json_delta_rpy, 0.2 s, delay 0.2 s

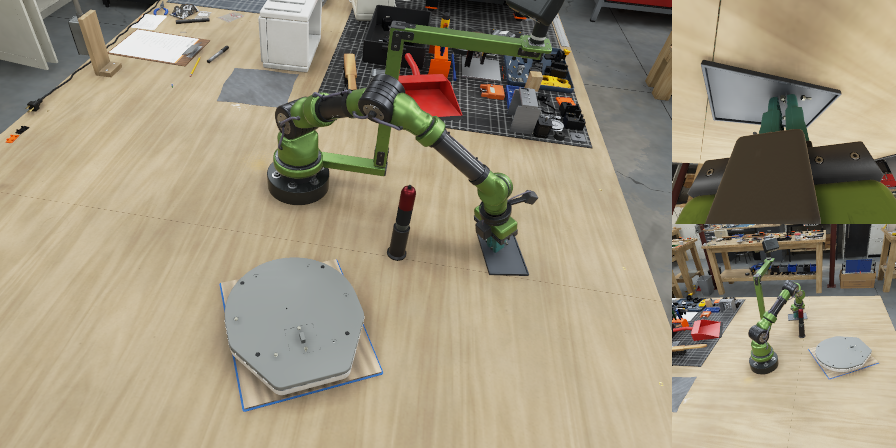R 129 530 20, -21 27 -94, -77 -64 -1, 10. Camera 1027 251 896, -71 -10 -70, -18 98 5

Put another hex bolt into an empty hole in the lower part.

{"arm": {"position": {"x": 0.0, "y": -0.1, "z": 2.2}, "grip": 0.00}}
